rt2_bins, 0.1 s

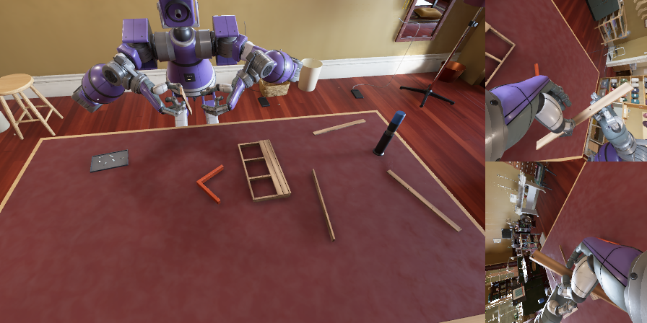R 570 7 367, 4 100 4, 71 1 -70, 7, tips 17 31 107, 18 62 107, 7 45 63, -10 43 56. L 527 64 327, -11 -99 -9, -71 1 71, 28, tips 15 -26 125, 24 -68 126, 6 -68 126, -10 -40 66. Base. Camera 1247 61 789, -67 13 -73, 17 99 2

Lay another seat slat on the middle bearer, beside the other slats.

0 128 128 128 128 128 128 255 128 128 128 128 128 128 128 128 128 128 128 128 127 121 126 124 127 132 182 128 128 128 128 128 128 128 128 128 128 128 128 128 128 128
